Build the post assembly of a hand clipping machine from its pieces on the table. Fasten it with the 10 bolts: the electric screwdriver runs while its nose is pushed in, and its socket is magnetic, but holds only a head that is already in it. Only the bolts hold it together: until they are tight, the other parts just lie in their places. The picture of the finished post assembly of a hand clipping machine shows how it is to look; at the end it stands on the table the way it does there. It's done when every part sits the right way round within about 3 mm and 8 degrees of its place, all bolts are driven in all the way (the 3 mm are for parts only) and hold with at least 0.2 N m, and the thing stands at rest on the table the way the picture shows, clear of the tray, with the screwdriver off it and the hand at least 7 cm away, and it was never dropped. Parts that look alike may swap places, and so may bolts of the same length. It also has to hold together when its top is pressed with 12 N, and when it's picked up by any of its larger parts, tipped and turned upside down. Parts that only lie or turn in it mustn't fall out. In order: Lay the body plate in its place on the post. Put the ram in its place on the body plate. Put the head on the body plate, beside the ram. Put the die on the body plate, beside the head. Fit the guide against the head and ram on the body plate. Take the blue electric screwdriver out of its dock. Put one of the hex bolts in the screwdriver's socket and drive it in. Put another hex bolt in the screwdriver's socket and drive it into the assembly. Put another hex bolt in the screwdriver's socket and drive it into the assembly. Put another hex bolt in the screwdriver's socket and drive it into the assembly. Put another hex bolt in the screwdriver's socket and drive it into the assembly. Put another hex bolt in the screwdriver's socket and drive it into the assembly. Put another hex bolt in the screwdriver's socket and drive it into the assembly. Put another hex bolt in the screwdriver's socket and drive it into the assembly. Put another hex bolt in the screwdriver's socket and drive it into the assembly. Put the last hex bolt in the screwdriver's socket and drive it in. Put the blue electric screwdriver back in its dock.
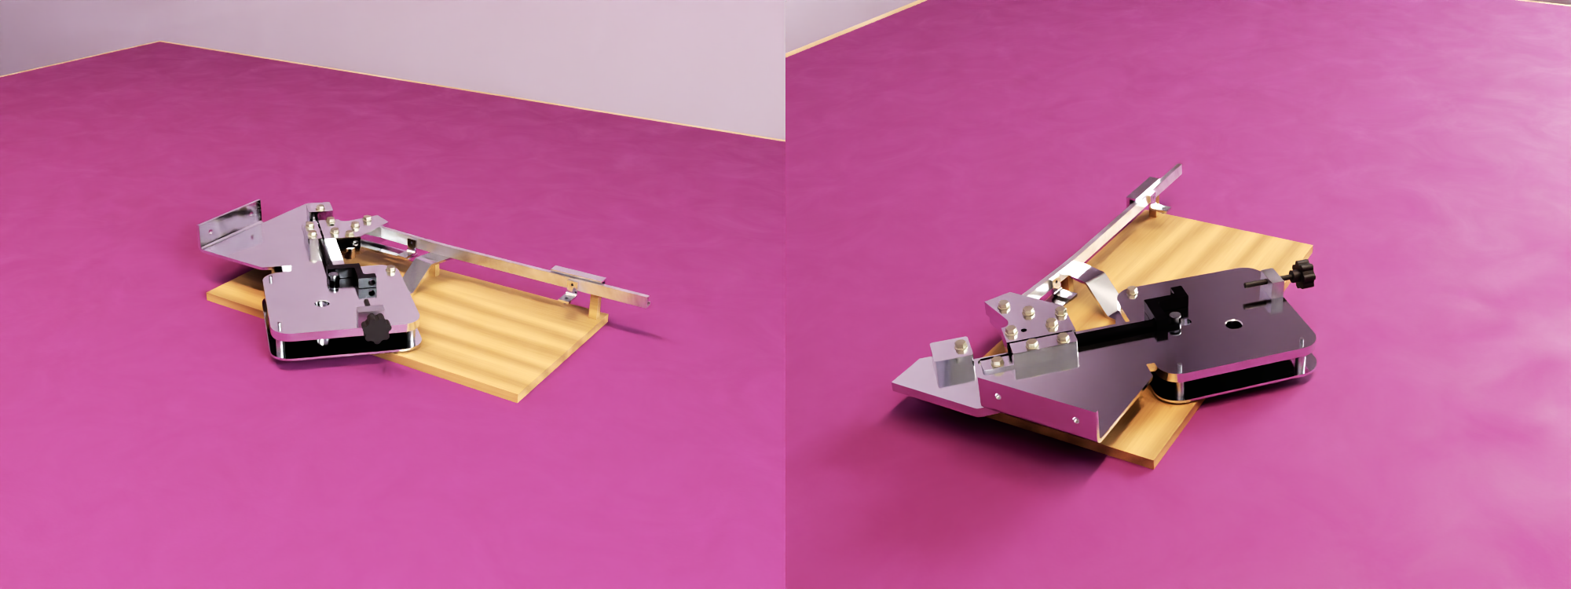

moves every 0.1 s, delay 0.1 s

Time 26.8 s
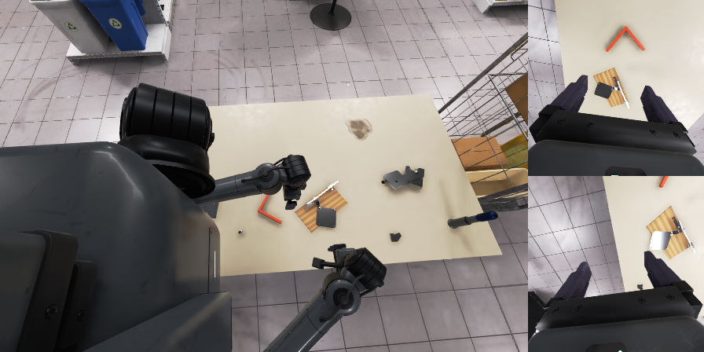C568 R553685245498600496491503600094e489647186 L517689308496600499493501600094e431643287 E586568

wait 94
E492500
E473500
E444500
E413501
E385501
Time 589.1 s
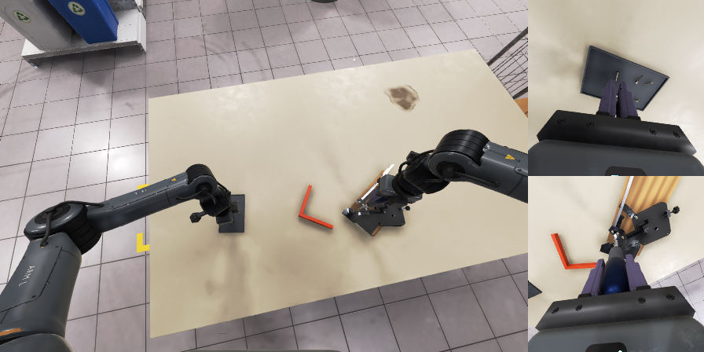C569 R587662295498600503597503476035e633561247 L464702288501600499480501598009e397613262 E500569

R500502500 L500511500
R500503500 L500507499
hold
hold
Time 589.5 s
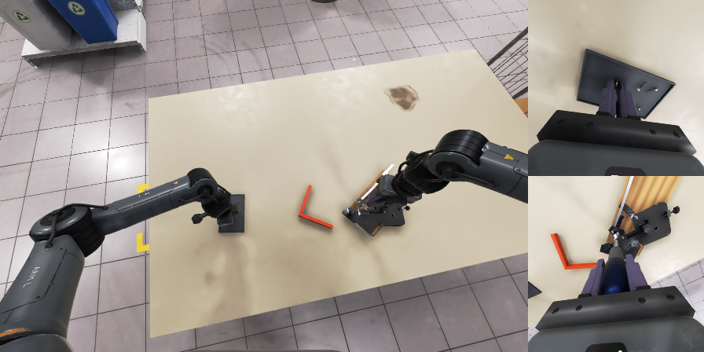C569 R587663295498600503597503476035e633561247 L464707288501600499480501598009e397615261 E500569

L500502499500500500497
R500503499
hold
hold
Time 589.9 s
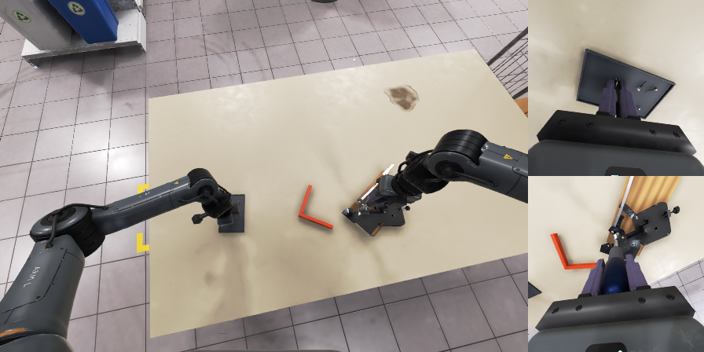C569 R587663295498600503597503476035e633562247 L464707288501600499480501598006e397615261 E500569

L500502499500500500497
hold
hold
hold
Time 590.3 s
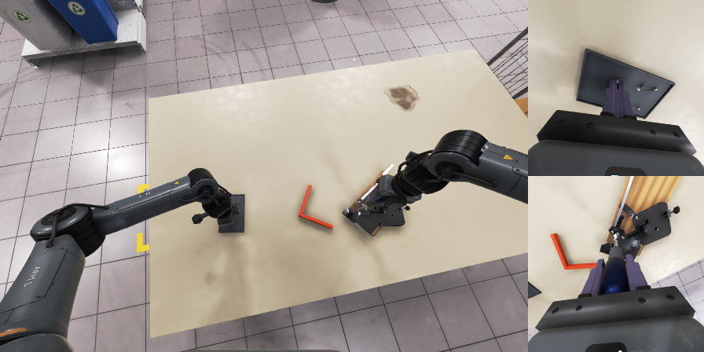C569 R587663295498600503597503476035e633562247 L464707288500600499480501598001e397615261 E500569

R500503500
L500502499500500500507
hold
R500503499
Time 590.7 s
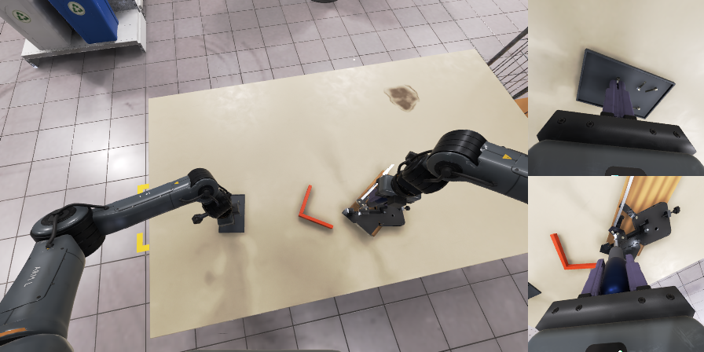C569 R587663295498600503597502476035e633562247 L464707288500600499480501598001e398615261 E500569

hold
L500499499
L499493499
L499484500500502499500
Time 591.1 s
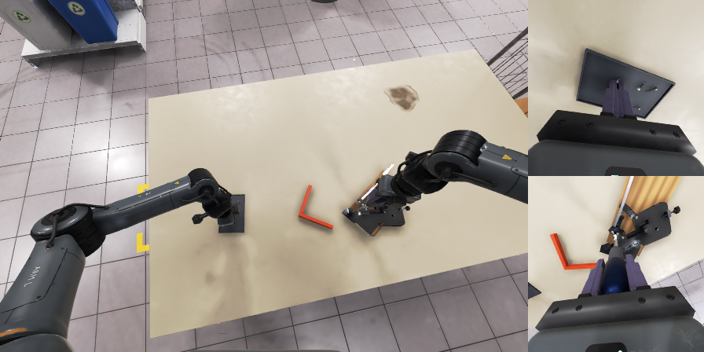C569 R586663295498600503597503476035e633562247 L464707288500600499480501598002e397615261 E500569

L500473502501506497500
L503473502503513495500
R500503500 L505484503505522491500
L508495502507528488500
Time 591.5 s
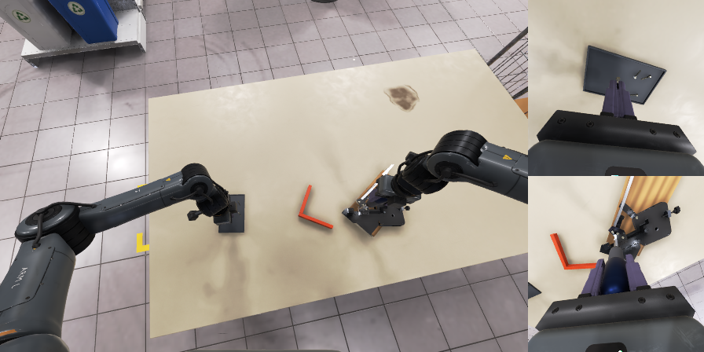C569 R587663295498600503597503476035e633562247 L464697289505600502491499600002e393611261 E500569

L508498502510531487500
R500504499 L509499502512531488500
L508500502513530488500
L508500502515529488500e482493487
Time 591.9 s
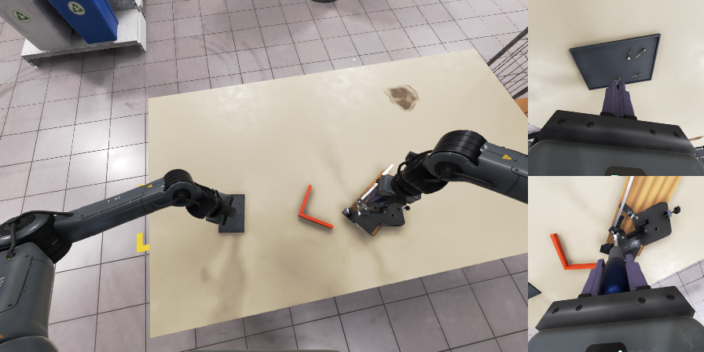C569 R587663295498600503597503476035e633562247 L468696290524597508533484593002e384608256 E500569

L507499503517528489500
L507498504518528489500
L508498503519527490500
L507498503521526490500
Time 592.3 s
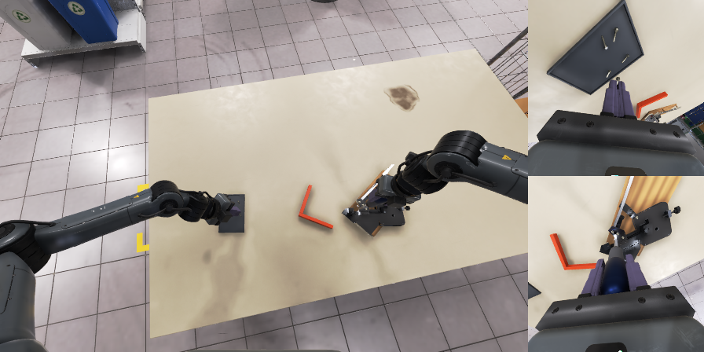C569 R587663295498600503597503476035e633562247 L473695292545588515563456564002e378606250 E500569

L507498502523525490500
L506498501524524491500
R500504500 L507498502525523492500
L507498503526521492500
